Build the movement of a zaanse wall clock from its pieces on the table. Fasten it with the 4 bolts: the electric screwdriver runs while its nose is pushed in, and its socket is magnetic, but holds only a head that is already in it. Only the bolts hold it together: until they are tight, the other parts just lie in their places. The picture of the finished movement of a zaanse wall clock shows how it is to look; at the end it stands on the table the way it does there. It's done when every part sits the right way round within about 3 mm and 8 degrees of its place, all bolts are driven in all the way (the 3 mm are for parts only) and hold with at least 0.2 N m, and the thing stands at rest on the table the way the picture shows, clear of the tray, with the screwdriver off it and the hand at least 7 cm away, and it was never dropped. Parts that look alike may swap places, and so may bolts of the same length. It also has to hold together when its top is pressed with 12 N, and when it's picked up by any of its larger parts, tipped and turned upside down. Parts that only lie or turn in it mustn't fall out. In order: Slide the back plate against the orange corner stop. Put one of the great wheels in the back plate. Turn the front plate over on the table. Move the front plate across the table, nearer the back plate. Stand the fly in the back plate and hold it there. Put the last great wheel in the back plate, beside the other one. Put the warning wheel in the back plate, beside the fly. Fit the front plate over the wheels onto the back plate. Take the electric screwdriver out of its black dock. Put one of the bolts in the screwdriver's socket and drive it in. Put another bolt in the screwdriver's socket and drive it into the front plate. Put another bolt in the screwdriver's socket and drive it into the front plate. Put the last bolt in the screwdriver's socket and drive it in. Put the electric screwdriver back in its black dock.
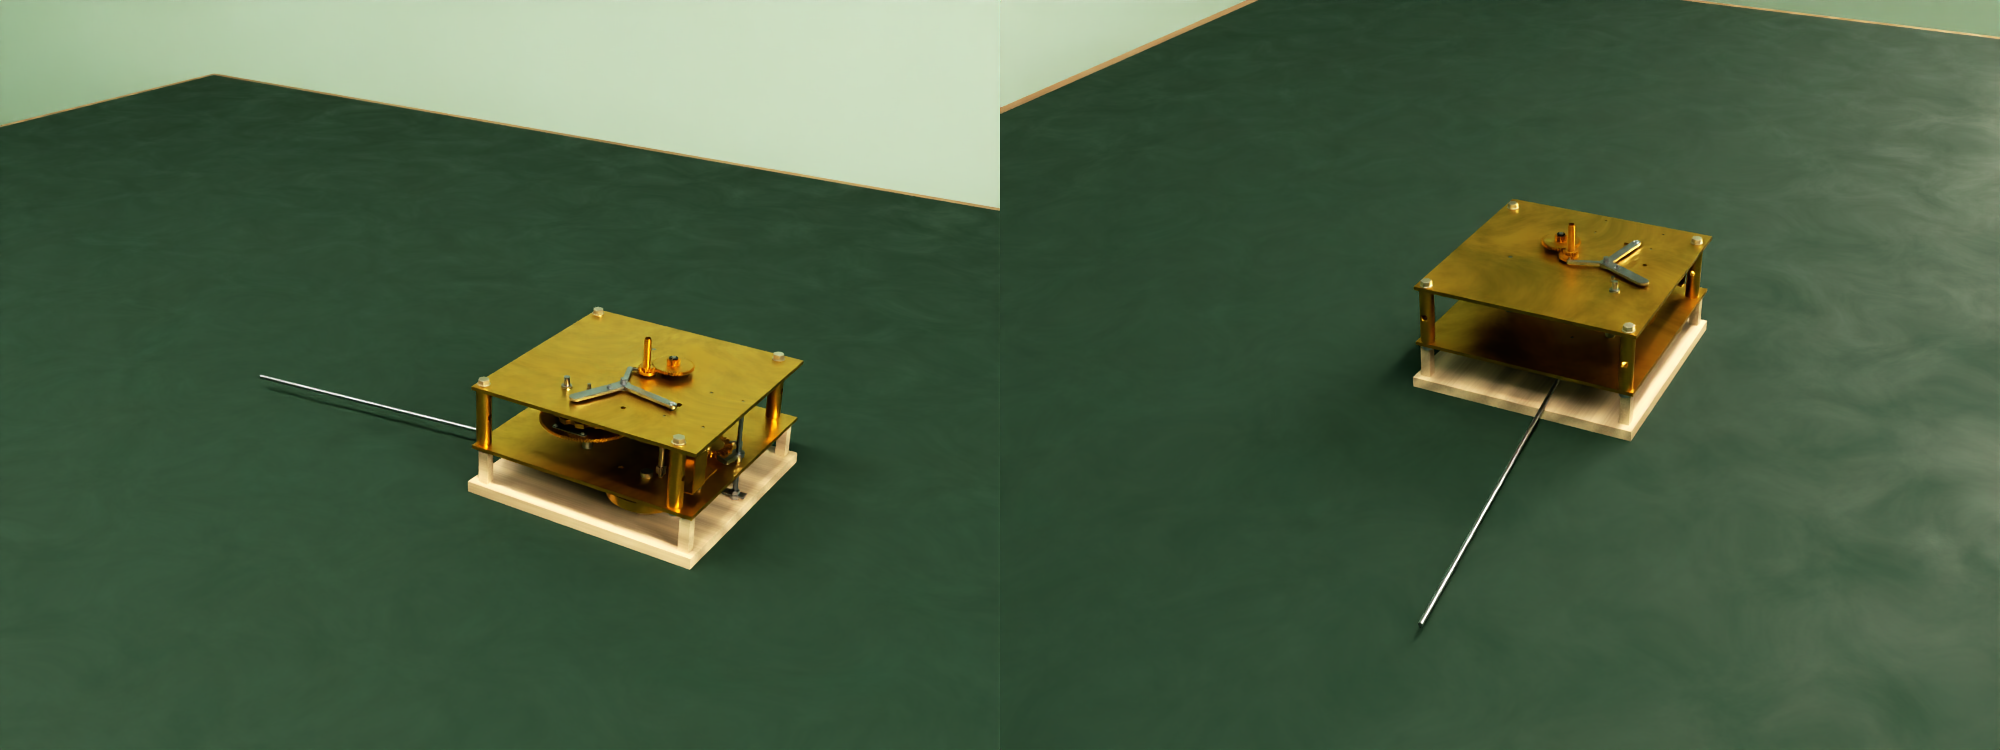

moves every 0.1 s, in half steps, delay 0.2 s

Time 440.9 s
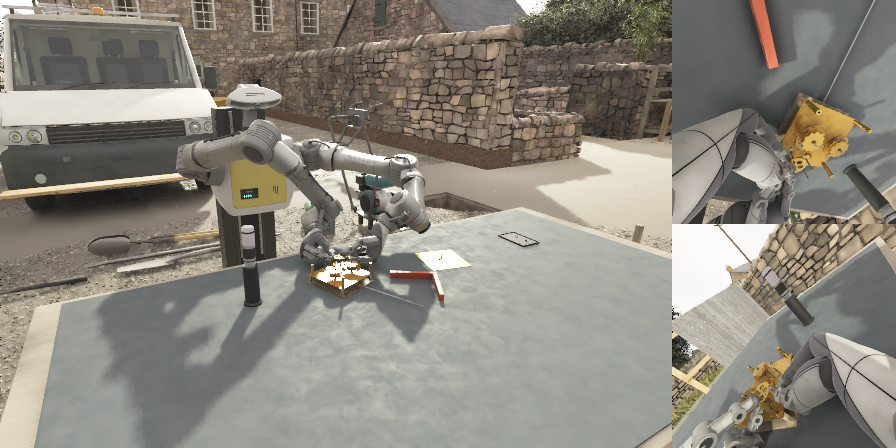C519 R494625529566526429426511434000t517542633i518554635m507549568r489547560e444543561 L508624530406512467487401502000t518456633i518443635m507451568r489453560e563581632

Rt505509497 Lt501490496
Rt505509497 Lt501490496
Rt505509498 Lt501490496
Rt505509498 Lt501490497
Rt505509497 Lt501490497
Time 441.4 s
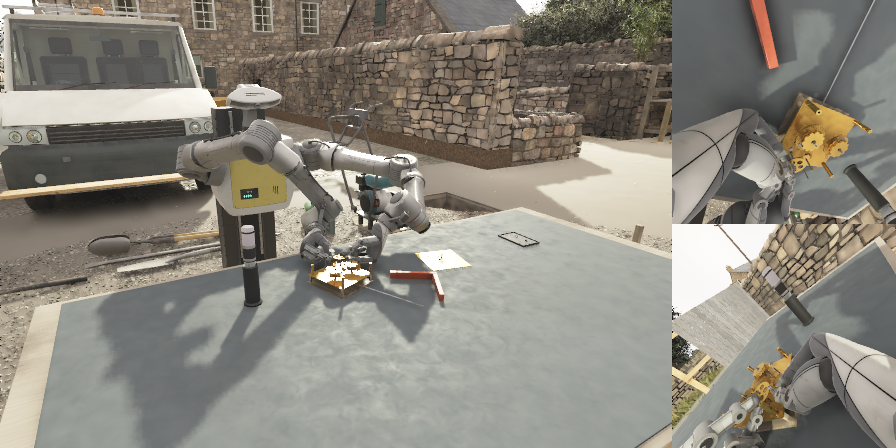C519 R494625529566526429426511434000t517542633i518554635m507549568r489547560e444543561 L508624530406512467487401502000t518456634i518443635m507451568r489453560e563581632

Rt505509497 Lt501490497
Rt505508497 Lt501490496
Rt505508497 Lt501490496i502510496
Rt505509497 Lt501490496
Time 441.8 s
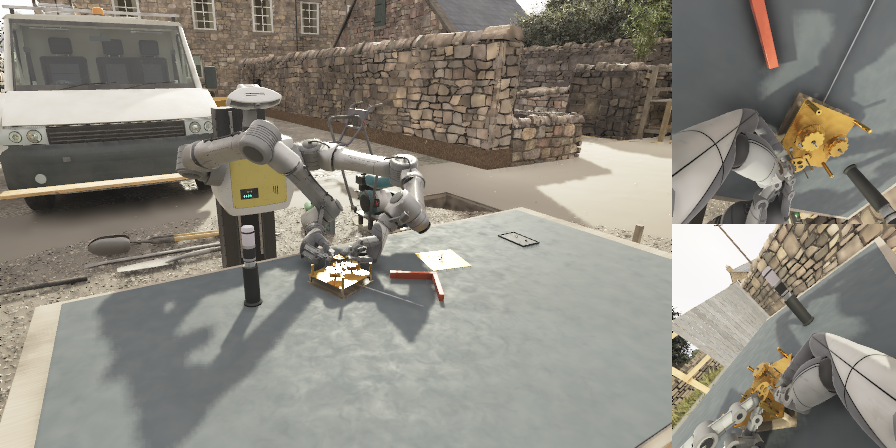C519 R494625529566526429426511434000t517542634i518554635m507549568r489547560e444543561 L508624530406512467487401502000t517456634i518443635m507451568r489453560e563581632

Rt505509497 Lt500490497
Rt505509497 Lt500490497
Rt505509497 Lt500490497
Rt505509497 Lt500490496
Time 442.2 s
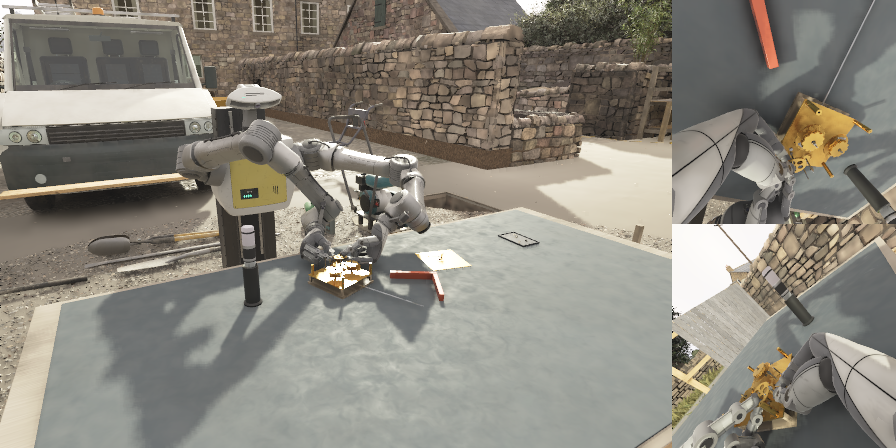C519 R494625529566526429426511434000t517542633i518554635m507549568r489547560e444543561 L507624530406512467487401502000t517456634i518444635m507451568r489453560e563581632

Rt505509497 Lt500490496
Rt505509497 Lt500490496
Rt505509497 Lt500490497
Rt505509497 Lt500490497
Rt505509497 Lt500490497i501509497
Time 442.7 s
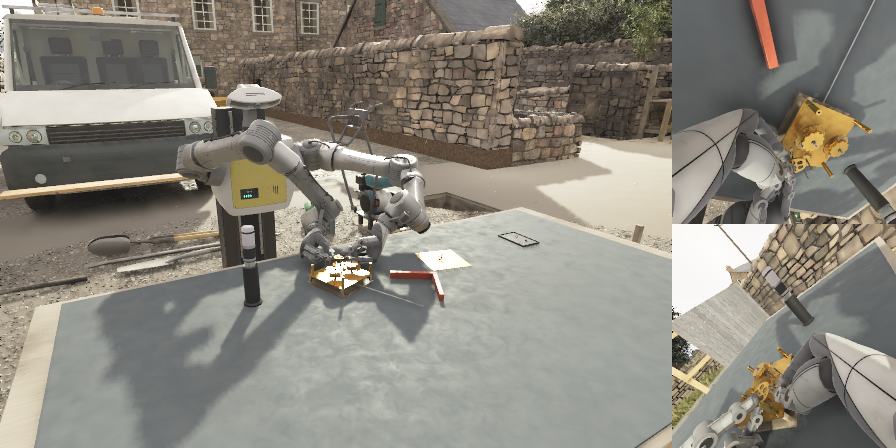C519 R494625529566526429426511434000t517542633i518554635m507549568r489547560e444543561 L507624530406512467487401502000t517456634i518444635m507451568r489453560e563581632

Rt505509497 Lt500490496
Rt505509497 Lt500490496
Rt505509497 Lt501490496
Rt505509497 Lt501490497i502510496
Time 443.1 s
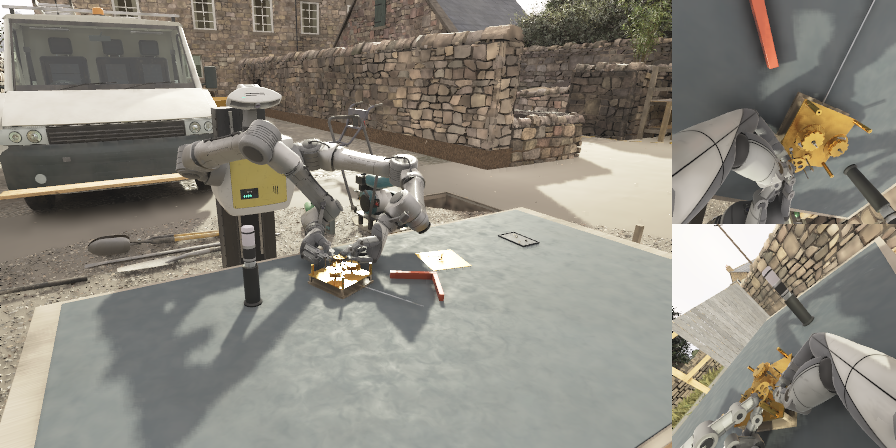C519 R494625529566526429426511434000t517542633i518554635m507549568r489547560e444543561 L508624530406512467487401502000t517456634i518443635m507451568r489453560e563581632

Rt505509497 Lt501490497
Rt505509497 Lt500490497
Rt505509497 Lt500490496
Rt505509497 Lt500490496
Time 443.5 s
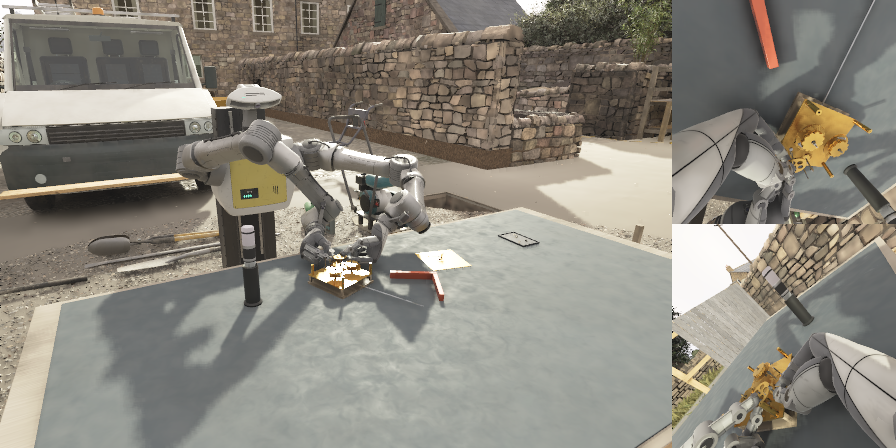C519 R494625529566526429426511434000t517542633i518554635m507549568r489547560e444543561 L508624530406512467487401502000t517456634i518444635m507451568r489453560e563581632

Rt505509497 Lt500490496
Rt505509497 Lt500490497
Rt505509497 Lt500491497i501508497
Rt505509497 Lt500496499i500503499
Rt505509497 Lt500500499i500499500
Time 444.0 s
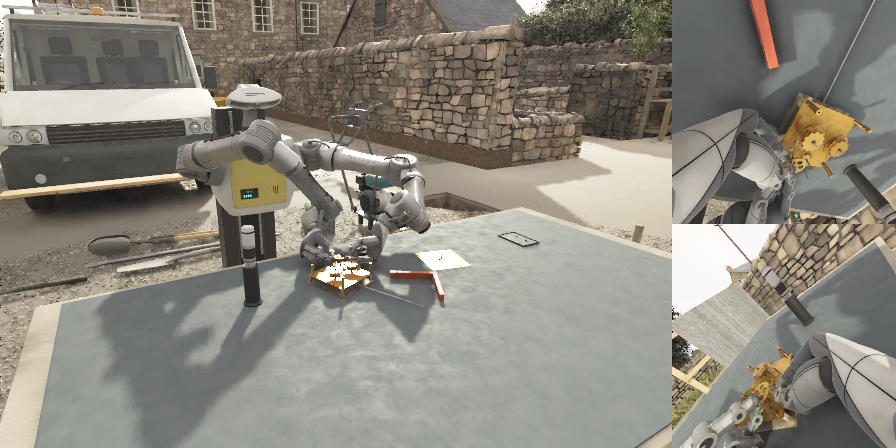C519 R494625529566526429426511434000t517542633i518554635m507549568r489547560e444543561 L507624530406512467487401502000t517456634i518444635m507451568r489453560e563581632

Rt505509497 Lt500501500
Rt505509497
Rt505509497 Li500500499
Rt505509497
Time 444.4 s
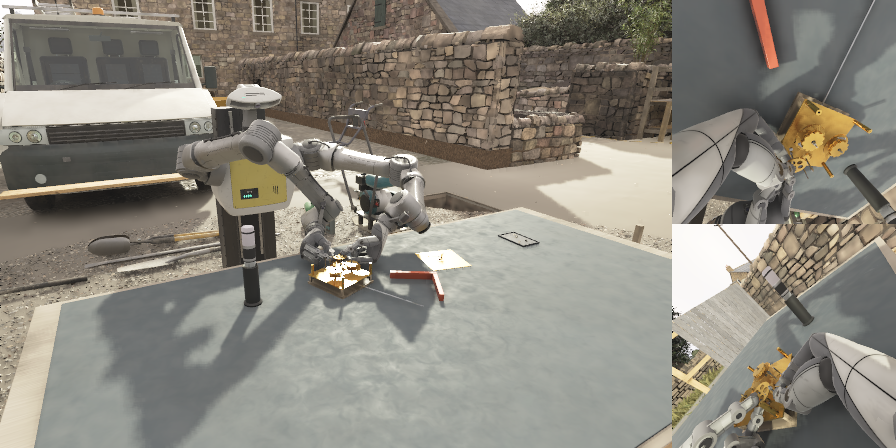C519 R494625529566526429426511434000t517542633i518554635m507549568r489547560e444543561 L508624530406512467487401502000t517458634i518442635m507451568r489453560e563581632

Rt505509497
Rt505509497
Rt505509497 Li500500501
Rt505509497
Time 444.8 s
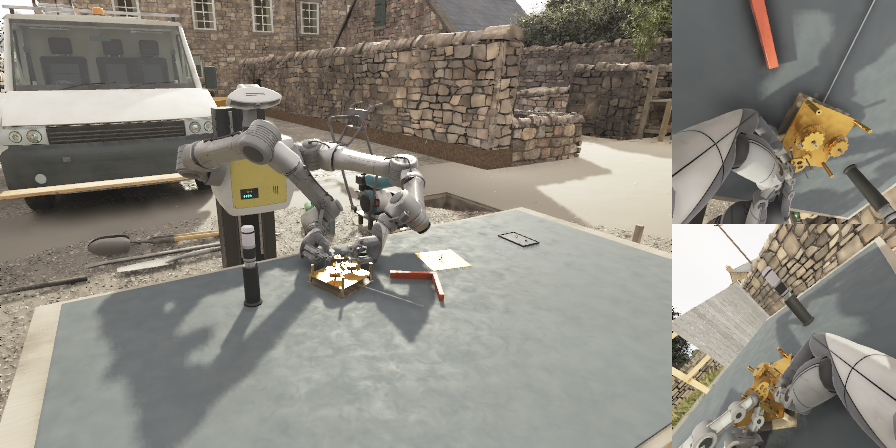C519 R494625529566526429426511434000t517542633i518554635m507549568r489547560e444543561 L507624530406512467487401502000t517458634i518442635m507451568r489453560e563581632

Rt505509497
Rt505509497
Rt505509497
Rt505509497
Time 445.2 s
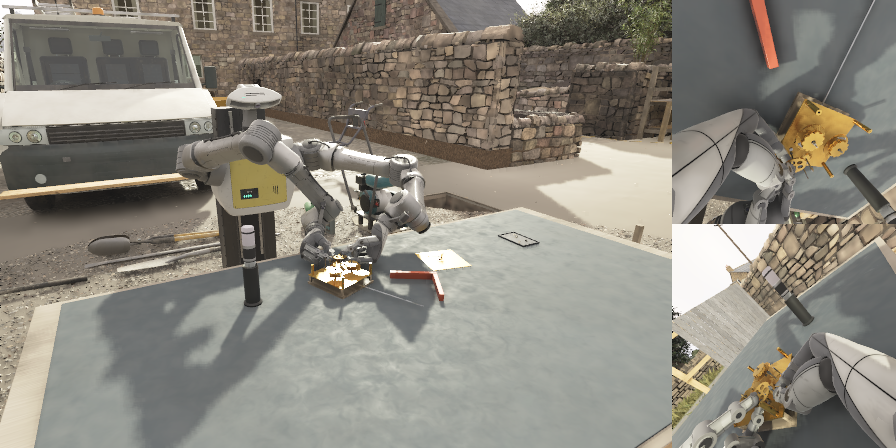C519 R494625529566526429426511434000t517542633i518554635m507549568r489547560e444543561 L507624530406512467487401502000t517458634i518441636m507451568r489453560e563581632

Rt505509497
Rt505509497
Rt505509497
Rt505509497
Rt505509497
Rt505509497
Rt505509497
Rt505509497
Rt505509497
Rt505509497
Rt505509497
Rt505509497
Rt505509497
Rt505509497
Rt505509497
Rt505509497
Rt505509497
Rt505509497
Rt505509497
Rt505509497
Rt505509497
Rt505509497
Rt505509497
Rt505509497
Rt505509497
Rt505509497
Rt505509497
Rt505509497
Rt505509497
Rt505509497
Rt505509497
Rt505509497
Rt505509497
Rt505509497
Rt505509497
Rt505509497
Rt505509497
Rt505509497
Rt505509497
Rt505509497
Rt505509497
Rt505509497
Rt505509497
Rt505509497
Rt505509497
Rt505509497
Rt505509497
Rt505509497
Rt505509497
Rt505509497
Rt505509497
Rt505509497
Rt505509497
Rt505509498
Rt505509498
Rt505509497
Rt505508497
Rt505508497
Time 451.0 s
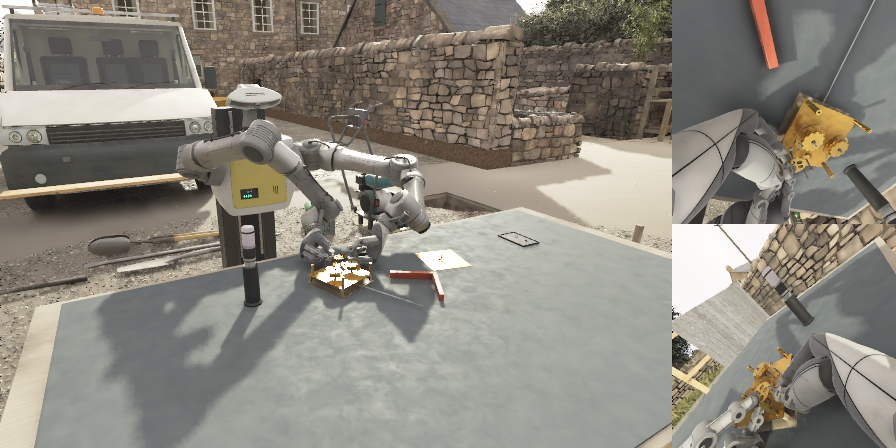C519 R494625529566526429426511434000t517542634i518554635m507549568r489547560e444543561 L507624530406512467487401502000t517458634i518441636m507451568r489453560e563581632

Rt505509497
Rt505509497
Rt505509497
Rt505509497
Rt505509497
Rt505509497
Rt505509497
Rt505509497
Rt505509497
Rt505509497
Rt505509497
Rt505509497
Rt505509497
Rt505509497
Rt505509497
Rt505509497
Rt505509497
Rt505509497
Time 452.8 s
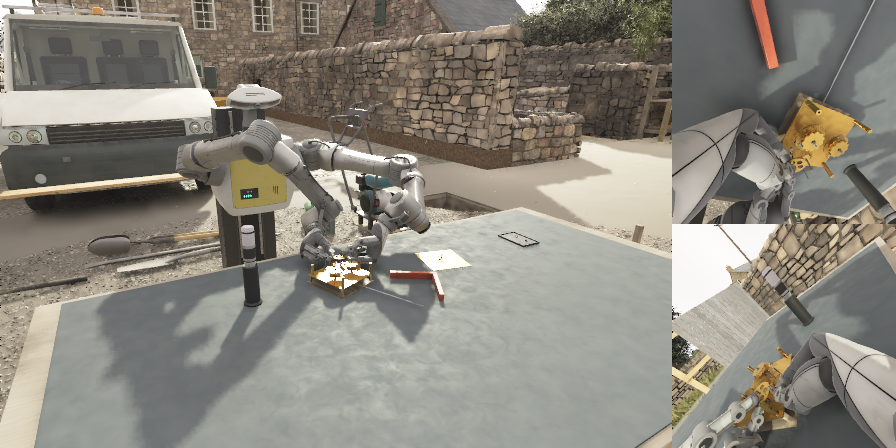C519 R494625529566526429426511434000t517542633i518554635m507549568r489547560e444543561 L507624530406512467487401502000t517458634i518441636m507451568r489453560e563581632

Rt505509497
Rt505509497
Rt505509497
Rt505509497
Rt505509497 L497498501499500497500t500502500i500499500
Rt505509497 L497496501500500493500
Rt505509497 L499496502502500489500
Rt505509497 L499496502503500488500t499503500i499496500m500502503r500502504
Rt505509497 L499496502505500489500m500502505r500501505
Rt505509497 L499496502504502491500i499496500m500501508r500501506
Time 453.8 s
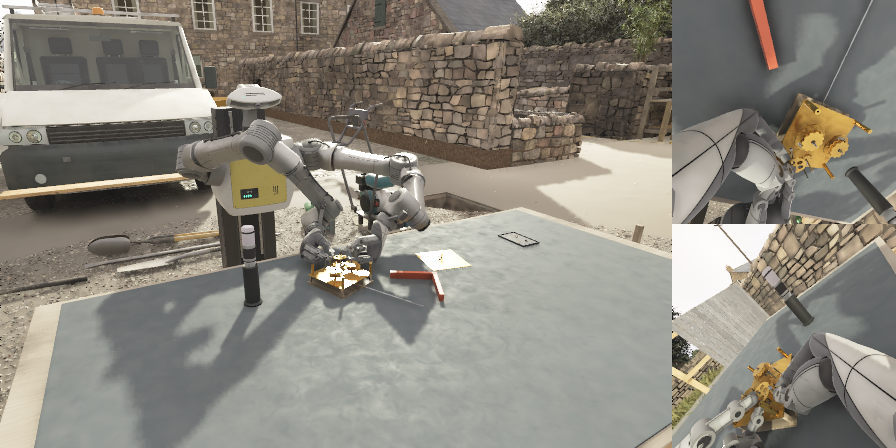C519 R494625529566526429426511434000t517542633i518554635m507549568r489547560e444543561 L508624530407516467483401501000t517460634i518441636m507451568r489453560e563579632

Rt505509497 L501496503503500492500t500501500r500501506
Rt505509497 L502498504t500501500m500500503r500501505
Rt505509497 L507498504m500500502r500502504
Rt505509497 L509500504m500500502
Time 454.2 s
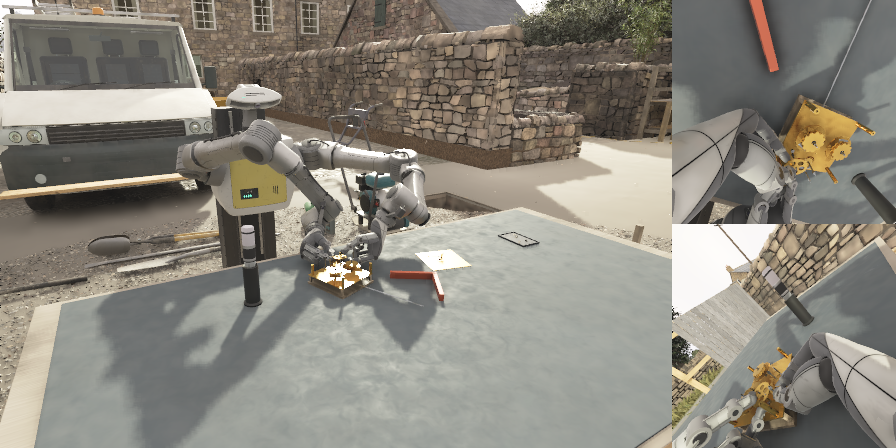C519 R494625529566526429426512434000t517542633i518554635m507549568r489547560e444543561 L508624530408523468476403498001t516462634i517436636m507453575r489455567e562575631

Rt505509497 L511500505m500500502r500501502
Rt505509497 L513498506m500500502r500500501
Rt505509497 L513498506m500500502
Rt505509497 Lm500500502
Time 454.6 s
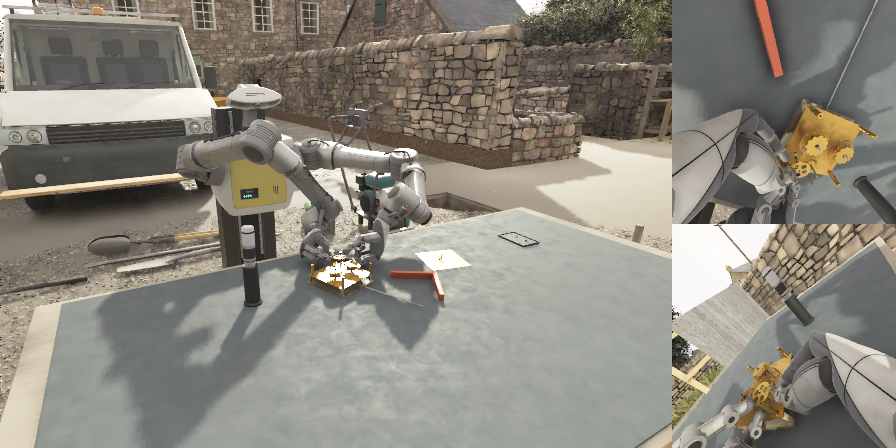C519 R494625529566526429426511434000t517542633i518554635m507549568r489547560e444543561 L511624531408523468476403498002t516463634i517436636m507453578r489457571e563575632

Rt505509497
Rt505509497
Rt505509497
Rt505509497
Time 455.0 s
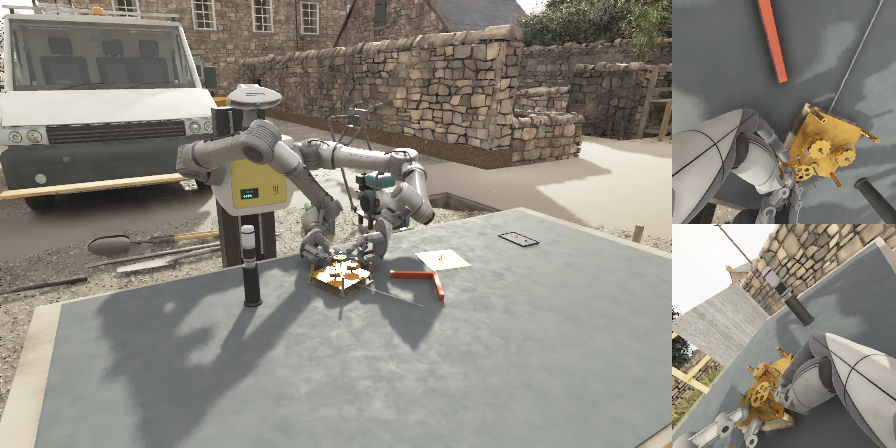C519 R494625529566526429426511434000t517542633i518554635m507549568r489547560e444543561 L512624532408523468476403498002t516463634i517436636m507453580r489457571e563575633

Rt505509497
Rt505509497
Rt505509497
Rt505509497
Rt505509497
Rt505509497
Rt505509497
Rt505509497
Rt505509497
Rt505509497
Rt505509497
Rt505509497
Rt505509497
Rt505509497
Rt505509497
Rt505509497
Rt505509497
Rt505509497
Rt505509497
Rt505509497
Rt505509497
Rt505509497
Rt505509497
Rt505509497
Rt505509497
Rt505509497
Rt505509497
Rt505509497
Rt505509497
Rt505509497
Rt505509497
Rt505509497
Rt505509497
Rt505509497
Rt505509497
Rt505509497
Rt505509497
Rt505509497
Rt505509497
Rt505509497
Rt505509497
Rt505509497
Rt505509497 L499496502
Rt505509497 L503484502
Rt505509497 L509470504
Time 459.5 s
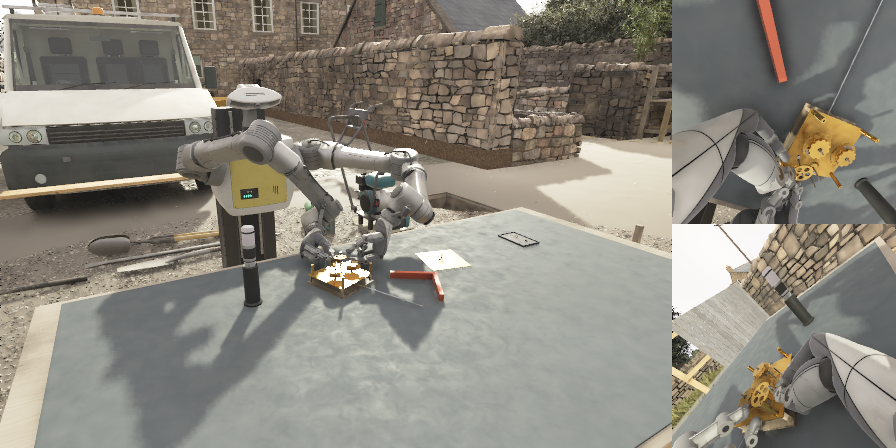C519 R494625529566526429426511434000t517542633i518554635m507549568r489547560e444543561 L512624532408523468476403498002t516463634i517436636m507453580r489457571e563575633

Rt505509497 L513462506
Rt505509497 L513462506
Rt505509497 L508474503
Rt505509497
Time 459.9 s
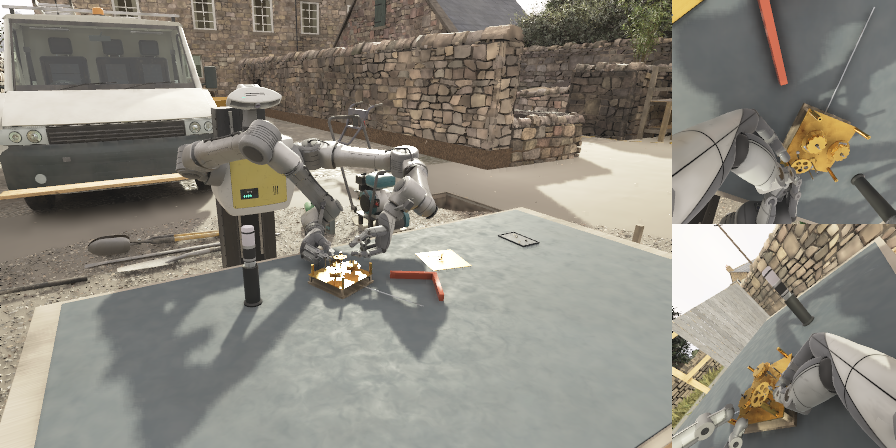C519 R494625529566526429426511434000t517542633i518554635m507549568r489547560e444543561 L515618533408524468476403498002t516463634i517436636m507453580r489457571e564573634

Rt505509497 L497498501
Rt505509497
Rt505509497
Rt505509497
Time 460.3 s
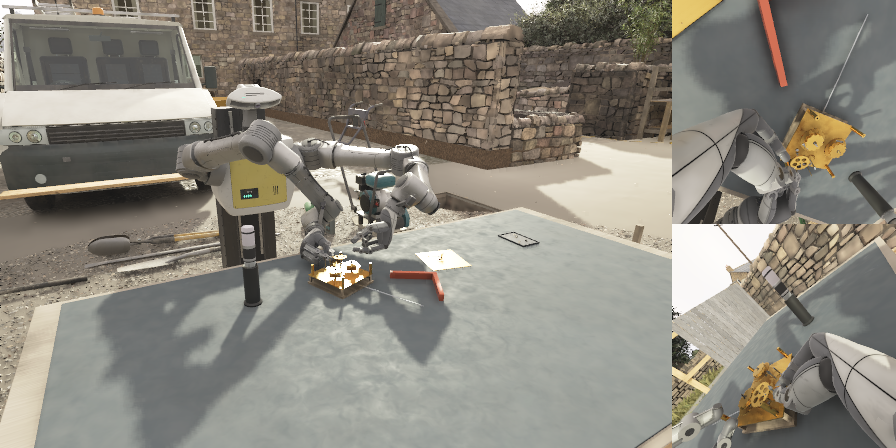C519 R494625529566526429426511434000t517542633i518554635m507549568r489547560e444543561 L516616533408523468476403498002t516463634i517436636m507453580r489457571e564572634

Rt505509497
Rt505509497 Lt500501501i500498501
Rt505509497 Lt498510502i499487502
Rt505509497 Lt495526503i498470502
Rt505509497 Lt494539500i499460499
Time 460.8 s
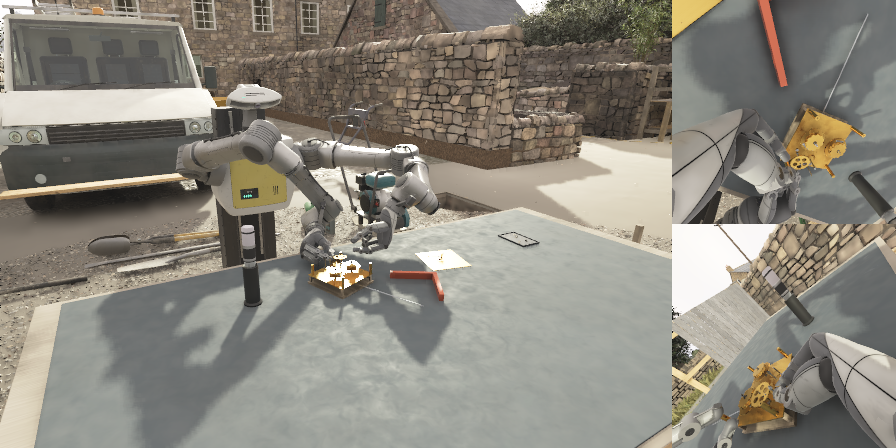C519 R494625529566526429426511434000t517542633i518554635m507549568r489547560e444543561 L516616533408523468476403498004t516464634i517435636m507453580r489457571e564572635

Rt505509497 Lt494537497i500465497
Rt505509497 Li501480496
Rt505509497
Rt505509497
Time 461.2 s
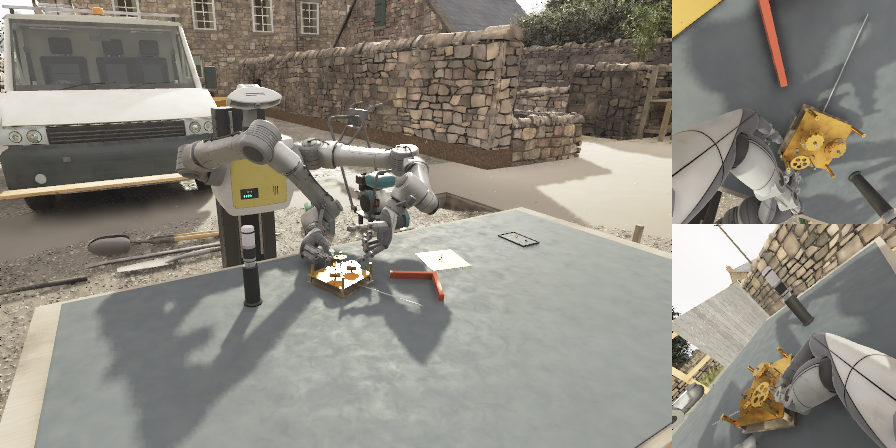C519 R494625529566526429426511434000t517542633i518554635m507549568r489547560e444543561 L516616533408523468476403498065t510504635i516392635m507453580r489457571e564572635

Rt505509497
Rt505509497
Rt505509497
Rt505509497
Rt505509497
Rt505509497 Lt500497500i500501500
Rt505509497 L501498503t500495501i500503501
Rt505509497 L505496503501498496500t500489502i500509502m500500498r500500498
Rt505509497 L512496508501496491500t500477503i500521503m500500496r500500497
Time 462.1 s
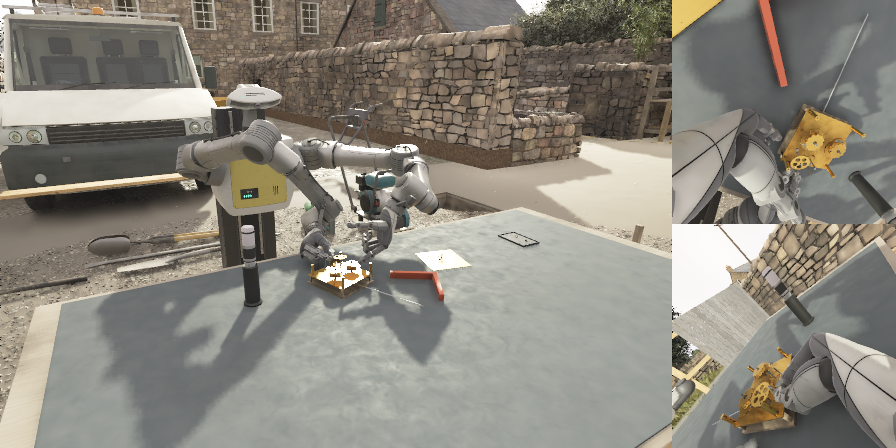C519 R494625529566526429426511434000t517542633i518554635m507549568r489547560e444543561 L516616533408523468476403498071t509509633i516390635m507453580r489457571e564572635

Rt505509497 L516494508503492488500t501466501i501532502r500500497
Rt505509497 L522494510505490486500t501464498i502535499m500500497r500500497
Rt505509497 L524492511504490483500t500469494i502529495m500500497r500500497
Rt505509497 L525492512505490482500t499481493i502517493m500500497r500500497
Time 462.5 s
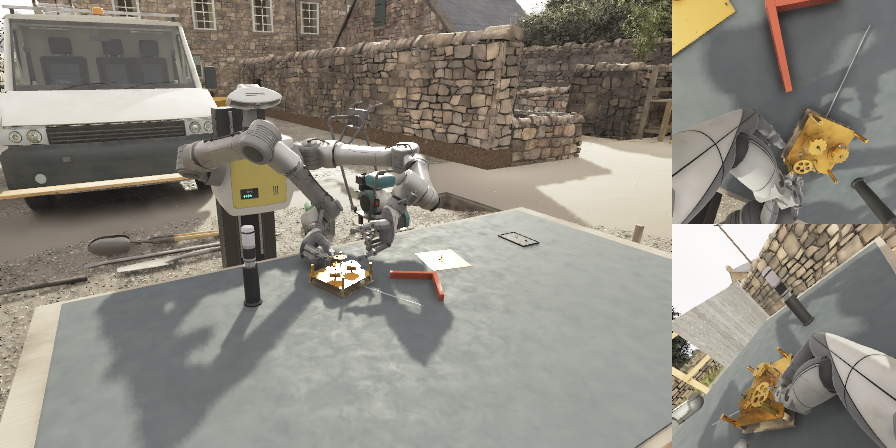C519 R494625529566526429426511434000t517542633i518554635m507549568r489547560e444543561 L519616534411528465471404496038t512487637i517413639m507453577r489457569e565569636

Rt505509497 L527490511505490482500t499487493i502511492m500500497r500499497
Rt505509497 L525492510505488482500t497498497i500500497m500500497r500499497
Rt505509497 L525492510505488482500t496506500i499492501
Rt505509497 L525490510505490482500t496511502i499489502m500500499r500501500
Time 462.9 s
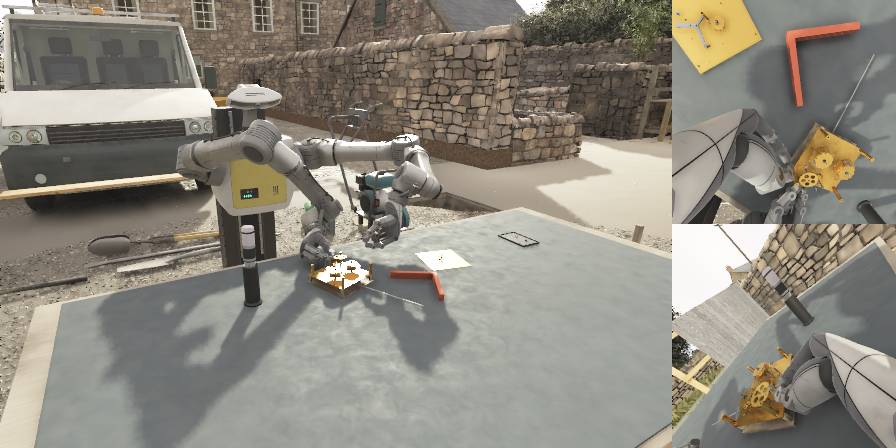C519 R494625529566525429426511434000t517542633i518554635m507549568r489547560e444543561 L525615536418540460460409490000t518457630i519442632m507453573r489456565e565563639

Rt505509497 L522492510505490482500t497512500i499490497m500501503r500501504
Rt505509497 L525492510506488480500t498513493i498486493m500500508r500501506
Rt505509497 L528494512506488480500t500506492i499491493m500500508r500501506
Rt505509497 L530494513510486478500t500506493i499491495r500500505
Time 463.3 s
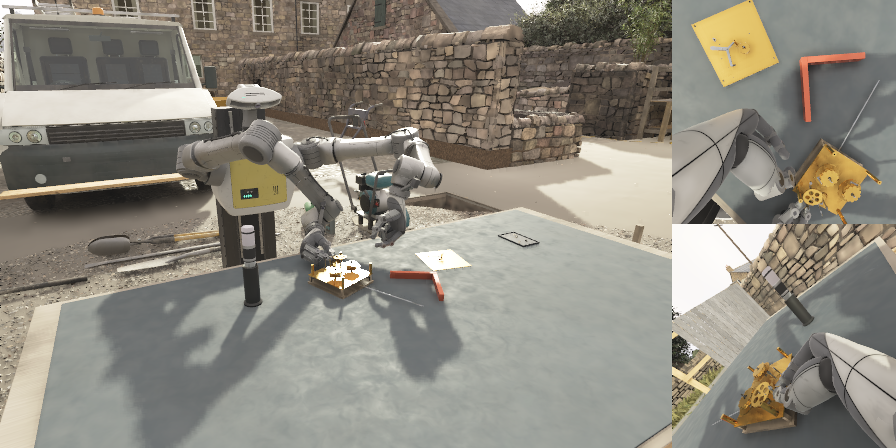C519 R494625529566525429426511434000t517542633i518554635m507549568r489547560e444543561 L531614538427552455450415484007t516466631i519433631m507453572r489456564e565557641

Rt505509497 L534498514512482475500t499507498i499495498
Rt505509497 L542498516516480470500t499506500
Rt505509497 L550502519518478466500
Rt505509497 L554504520522474464500t500501500
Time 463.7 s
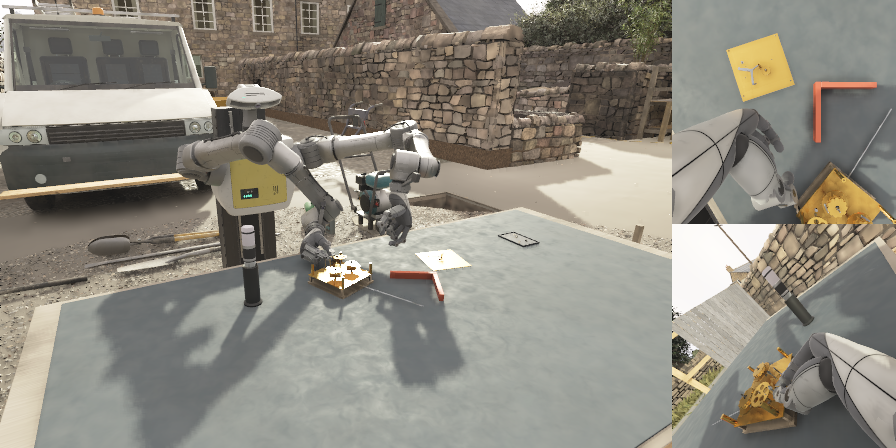C519 R494625529566525429425511434000t517542633i518554635m507549568r489547560e444543561 L539614541442565451440425472021t516475622i517422624m507453580r489457571e564550642

Rt505509497 L560508519526472462500
Rt505509497 L563512518529472461500
Rt505509497 L564518516530472462500e465484440
Rt505509497 L566522516532470464500
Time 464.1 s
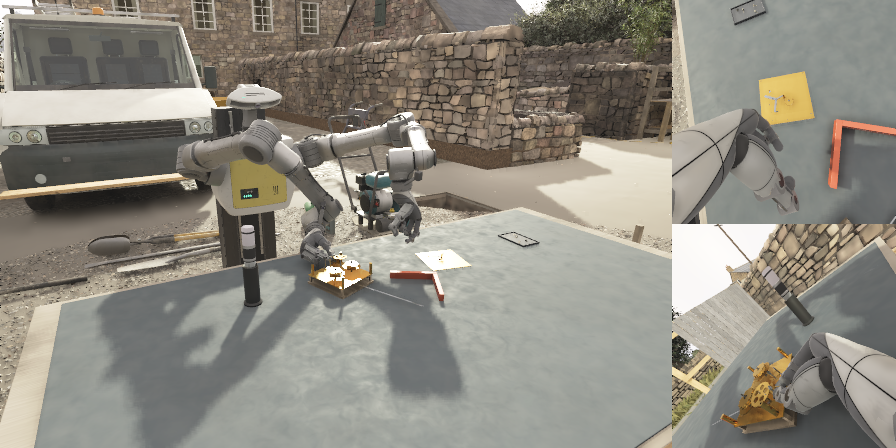C519 R494625529566525429425511434000t517542633i518554635m507549568r489547560e444543561 L553616545469583455431447451026t515479623i517420624m507453580r489457572e561543638

Rt505509497 L568522517535470466500
Rt505509497 L562522515533472469500
Rt505509497 L554522513529476471500
Rt505509497 L539518510523482477500
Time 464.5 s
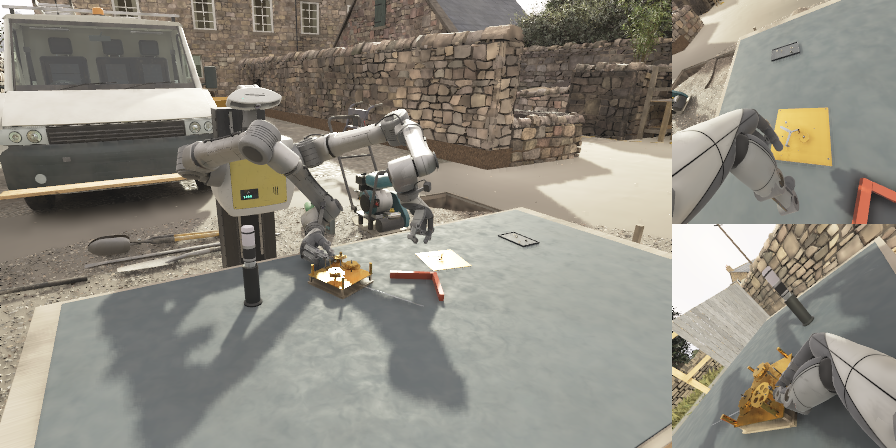C519 R494625529566526429426512434000t517542633i518554635m507549568r489547560e444544561 L569620550499596472434478428026t515479623i517420624m507453580r489457572e554542626

Rt505509497 L524512507516488484500
Rt505509497 L511504505508494491500
Rt505509497
Rt505509497 L497498501
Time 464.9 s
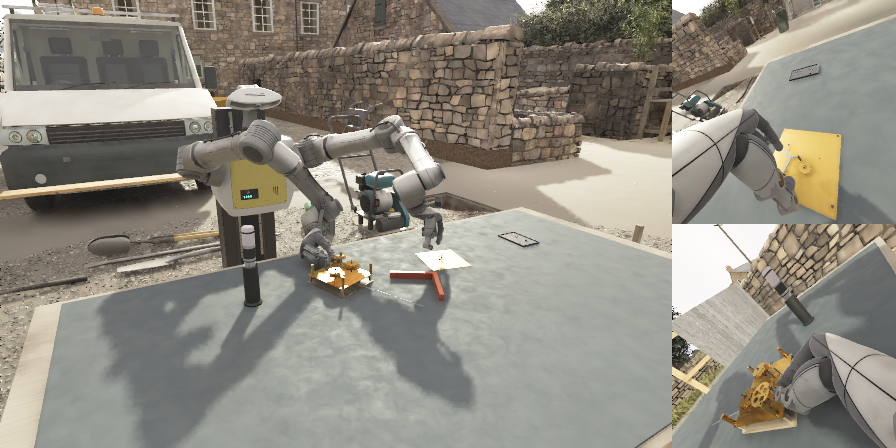C519 R494625529566526429425512434000t517542633i518554635m507549568r489547560e444543561 L578624553517598489443501418026t515479623i517420624m507453580r489457572e549546616

Rt505509497
Rt505509497
Rt505509497
Rt505509497
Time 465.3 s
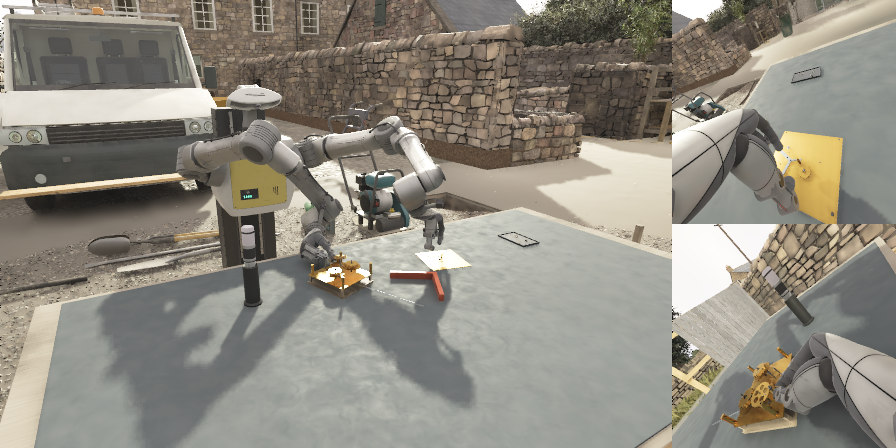C519 R494625529566526429426511434000t517542633i518554635m507549568r489547560e444544561 L579624553519598491444503417026t515479623i517420624m507453580r489457572e548546615

Rt505509497
Rt505509497
Rt505509497
Rt505509497
Rt505509497
Rt505509497
Rt505509497
Rt505509497
Rt505509497
Rt505509497
Rt505509497
Rt505509497
Rt505509497
Rt505509497
Rt505509497
Rt505509497
Rt505509497
Rt505509497
Rt505509497
Rt505509497
Rt505509497
Rt505509497
Rt505509497
Rt505509497
Rt505509497
Rt505509497
Rt505509497
Rt505509497
Rt505509497
Rt505509497
Rt505509497
Rt505509497
Rt505509497
Rt505509497
Rt505509497
Rt505509497
Rt505509497
Rt505509497
Rt505509497
Rt505509497
Rt505509497
Rt505509497
Rt505509497
Rt505509497
Rt505509497
Rt505509497
Rt505509497 L499498502
Rt505509497 L501502498
Rt505509497 L508506496
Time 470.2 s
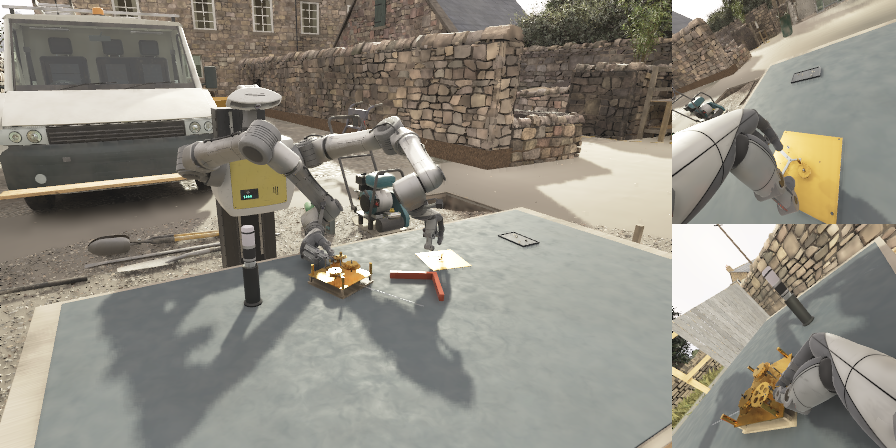C519 R494625529566526429426511434000t517542633i518554635m507549568r489547560e444544561 L579624553519598491444503418026t515479623i517420624m507453580r489457572e548546615

Rt505509497 L513512492498500499500
Rt505509497 L516518491
Rt505509497 L512524493498500499500
Rt505509497 L507522497
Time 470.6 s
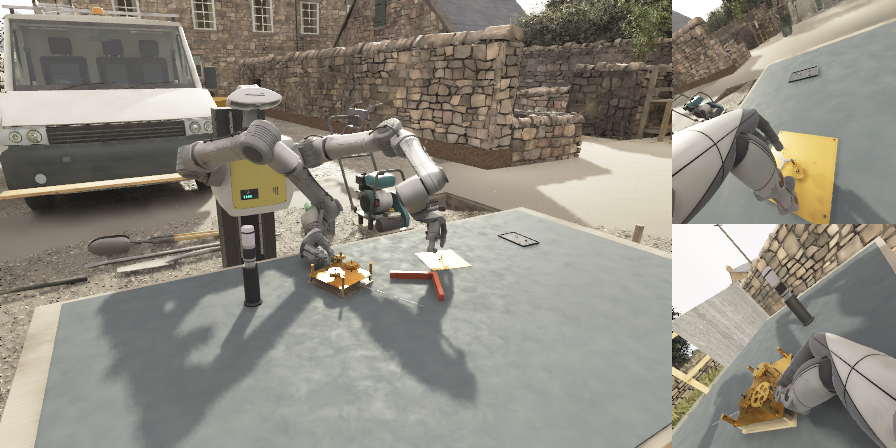C519 R494625529566526429426512434000t517542633i518554635m507549568r489547560e444544561 L581626551519598490444503417026t515479623i517420624m507453580r489457572e548548614

Rt505509497 L503520499
Rt505509497 L500516500
Rt505509497 L497510501
Rt505509497 L496504502
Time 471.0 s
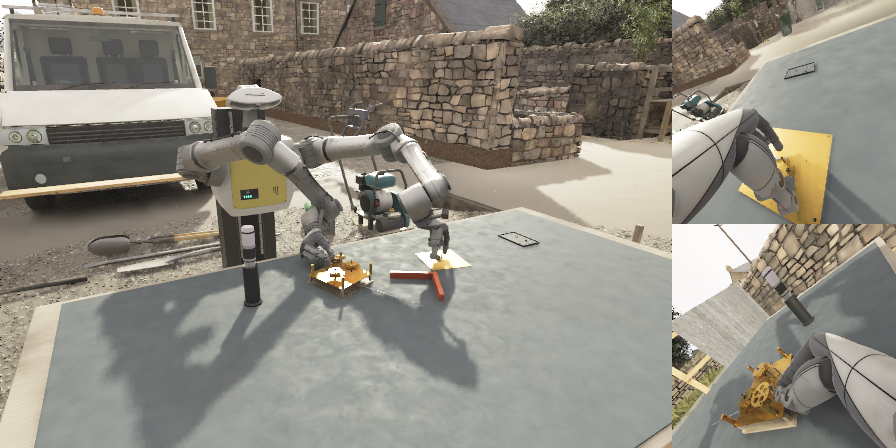C519 R494625529566526430426511434000t517542633i518554635m507549568r489547560e444543561 L583631550519598490444502417026t515479623i517420624m507453580r489457572e548552612

Rt505509497
Rt505509497
Rt505509497
Rt505509497
Rt505509497
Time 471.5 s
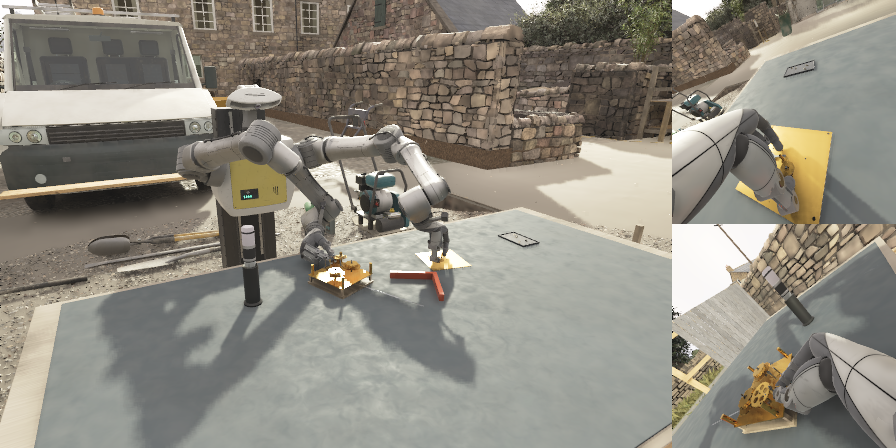C519 R494625529566526429426511434000t517542633i518554635m507549568r489547560e444544561 L583633550519598490444502417026t515479623i517420624m507453580r489457572e548553612

Rt505509497
Rt505509497 L497498501
Rt505509497 L497500501
Rt505509497 L496504499
Rt505509497 L497506501
Rt505509497 L497504501
Rt505509497 L497504501
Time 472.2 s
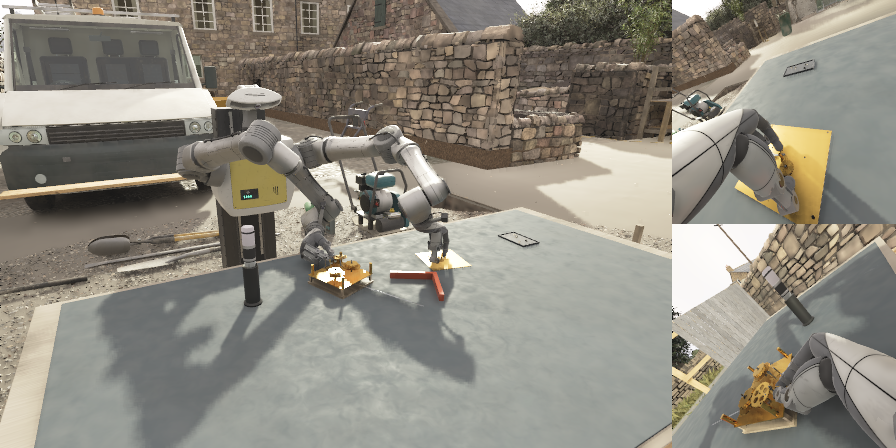C519 R494625529566526429426511434000t517542633i518554635m507549568r489547560e444544561 L583634550519598490444502417026t515479623i517420624m507453580r489457572e548554612

Rt505509497
Rt505509497
Rt505509497 Li500501500
Rt505509497 Lt500500499
Rt505509497
Rt505509497 Lt500499500
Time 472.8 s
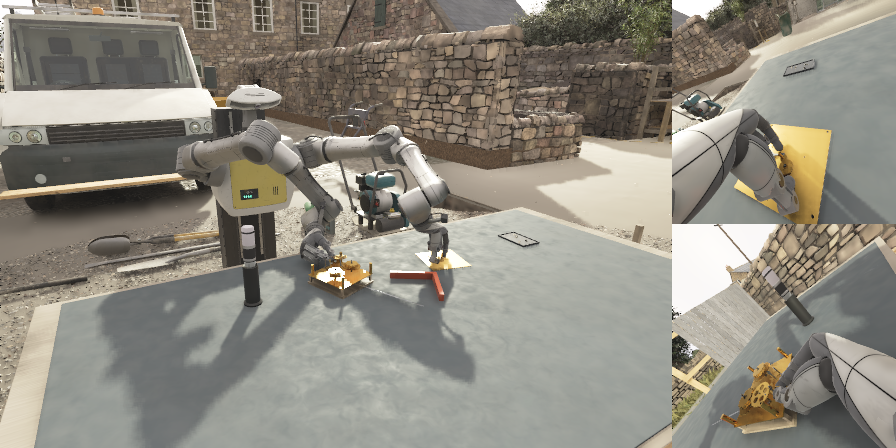C519 R494625529566525429426511434000t517542633i518554635m507549568r489547560e444544561 L583634550519598490444502417026t515479622i517420623m507453580r489457572e548554611

Rt505509497
Rt505509497
Rt505509497 Li500501501
Rt505509497 L499502502
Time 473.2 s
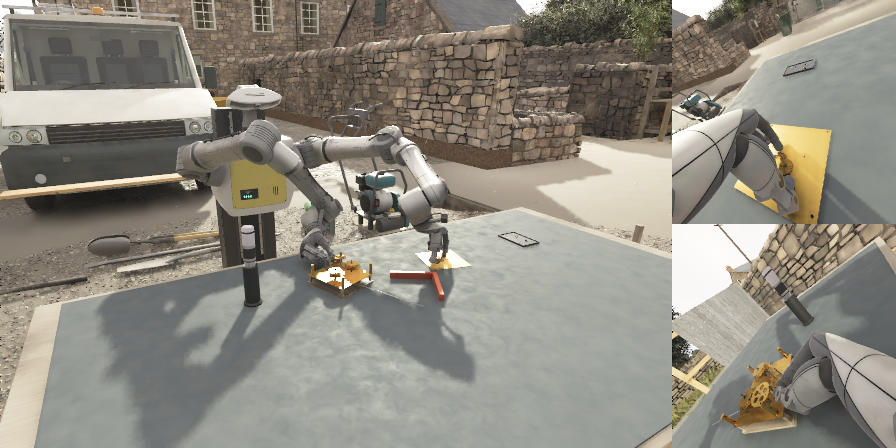C519 R494625529566526429426511434000t517542633i518554635m507549568r489547560e444544561 L583634550519598490444502417025t515478622i517420623m507453580r489457572e548554611

Rt505509497
Rt505509497 Li500500501
Rt505509497 L497502501
Rt505509497
Rt505509497
Rt505509497 Li500501500
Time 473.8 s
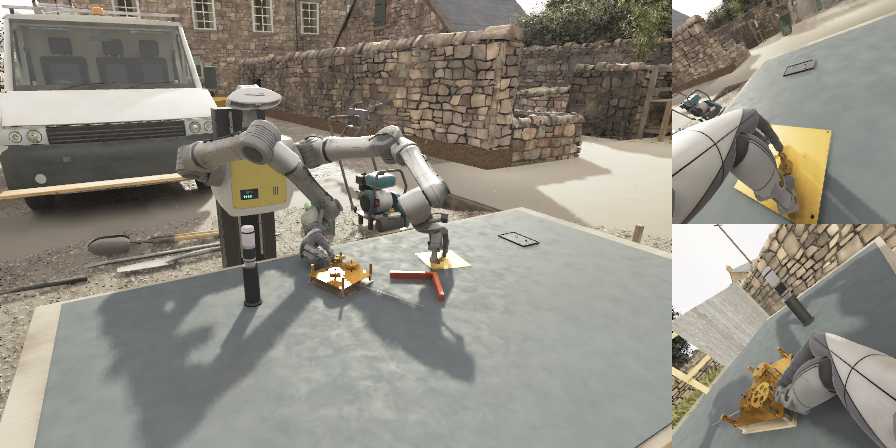C519 R494625529566525429426511434000t517542633i518554635m507549568r489547560e444544561 L583634550519598490444502417025t515478622i517421624m507453580r489457572e548554611

Rt505509497 Lt501496500i501505500
Rt505509497
Rt505509497 Lt501495500i501505500
Rt505509497 Lt500496500i500505500
Rt505509497 Lt501496500i500505500
Rt505509497 Lt501496500i500499500
